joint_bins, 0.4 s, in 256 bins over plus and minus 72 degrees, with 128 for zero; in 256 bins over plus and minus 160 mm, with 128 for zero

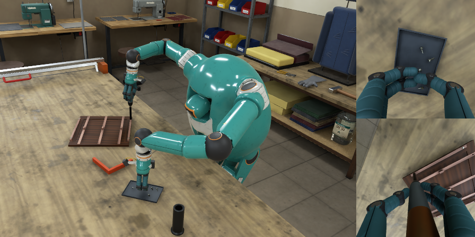R joints -30 82 48 134 87 -89 -5, 272 -442 153, 8 -2 -100, 81 58 5, 20, tips 0 -18 144, 12 18 146, -12 19 145. L joints 87 49 -77 98 -101 78 -61, 480 123 26, 0 0 -100, -63 -78 0, 0, tips 0 5 128, 12 -5 130, -12 -4 130. Torso joints 441. Base. Camera 951 1043 890, -49 -73 -47, -84 54 5

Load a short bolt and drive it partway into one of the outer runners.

129 119 133 112 142 125 107 10 128 128 128 128 128 128 128 128 128 128 128 128 128 128 128 128 0 128 128 128 128 128 128 128 128 128 128 128 128 128
